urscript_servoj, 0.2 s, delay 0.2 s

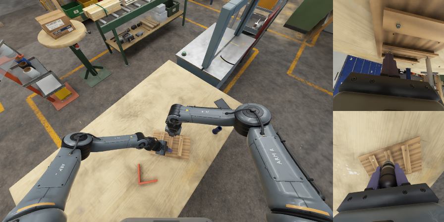R joints 76 13 -110 86 -66 -12 1, 426 -42 162, 0 0 -100, -30 -95 0, 35. L joints 53 25 -114 85 -19 2 38, 320 -27 57, -11 -65 -75, 98 -18 1, 0. Torso joints 579. Base. Head 0 64. Camera 222 0 931, 44 0 -90, 0 -100 0
servoj([1.3179, 0.2244, -1.9238, 1.5082, -1.1438, -0.2146, 0.0147]) # right
rq_move(159) # right
servoj([0.9307, 0.4385, -1.9871, 1.4796, -0.3257, 0.0375, 0.6598]) # left
rq_move(255) # left
set_torso([0.579])
set_base([0.000, 0.000, 0.0000])
set_head([0.0019, 1.1183])

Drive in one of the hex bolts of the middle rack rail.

servoj([1.3094, 0.2292, -1.9293, 1.5102, -1.1308, -0.2237, 0.0099]) # right
rq_move(255) # right
servoj([0.9248, 0.4335, -1.9922, 1.4706, -0.3292, 0.0308, 0.6605]) # left
set_torso([0.578])
set_head([0.0038, 1.1185])
